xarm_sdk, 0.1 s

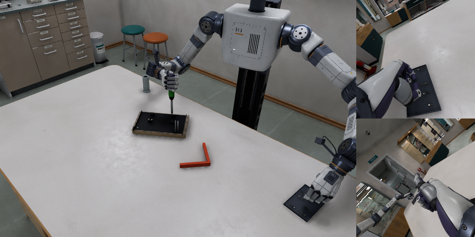R 422 -182 261, -23 97 3, 97 22 4, 0, tips 54 100 78, 23 34 62, 5 30 65, -11 33 71, -28 42 75. L 605 453 38, -5 -24 -97, -98 19 0, 1, tips 17 -35 106, 19 -59 108, 6 -44 74, -10 -40 66, -21 -39 60. Base. Camera 1403 373 856, -69 -41 -59, -51 86 0
right.set_servo_cartesian([421.7, -182.3, 260.7, 46.0, -87.1, -123.0])
right.set_gripper_position(0)
right.move_thumb(54.1, 100.4, 77.8)
right.move_index(22.8, 34.0, 62.0)
right.move_middle(5.3, 29.9, 65.4)
right.move_ring(-11.1, 32.9, 71.0)
right.move_little(-28.3, 42.5, 75.1)
left.set_servo_cartesian([604.8, 452.8, 38.1, 179.8, -14.3, -101.1])
left.set_gripper_position(7)
left.move_thumb(17.3, -35.4, 106.4)
left.move_index(18.7, -58.5, 108.2)
left.move_middle(6.3, -44.0, 74.4)
left.move_ring(-9.7, -39.9, 66.2)
left.move_little(-21.4, -39.5, 59.5)
base.move(0.0, 0.0, 0.0)

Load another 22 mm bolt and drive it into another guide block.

right.set_servo_cartesian([421.6, -182.3, 258.6, 52.6, -87.3, -129.5])
right.move_index(22.2, 35.4, 61.3)
right.move_middle(5.4, 32.4, 61.5)
right.move_ring(-11.4, 34.4, 68.0)
right.move_little(-28.3, 42.5, 74.2)
left.set_servo_cartesian([604.7, 452.9, 38.1, 179.8, -14.2, -101.1])
left.set_gripper_position(9)
left.move_thumb(17.2, -34.8, 106.6)
left.move_index(19.0, -59.1, 108.4)
left.move_middle(6.2, -44.0, 74.6)
left.move_ring(-9.7, -39.9, 66.3)
left.move_little(-21.2, -39.5, 59.6)
base.move(-0.1, -0.2, 0.0)
